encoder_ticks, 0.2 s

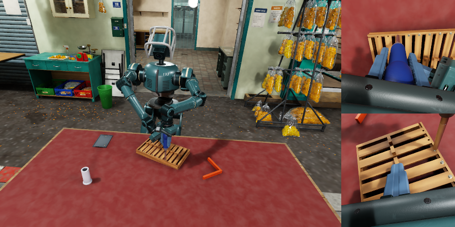R joints 98 -8 -141 77 -48 -11 -13, 511 171 824, 32 74 -59, 92 -40 0, 0. L joints 84 24 -79 58 -99 93 2, 604 184 924, 1 -2 -100, -52 -85 1, 35. Torso joints 362. Base. Camera 1544 399 1625, -87 -18 -47, -22 98 3
3158,1956,443,2927,1502,1918,1898,0,3006,2319,1149,2708,926,3109,2072,35,362,0,0,2048

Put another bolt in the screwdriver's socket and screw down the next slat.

3158,1957,443,2926,1501,1919,1898,0,3005,2317,1147,2715,921,3108,2080,0,362,0,0,2048
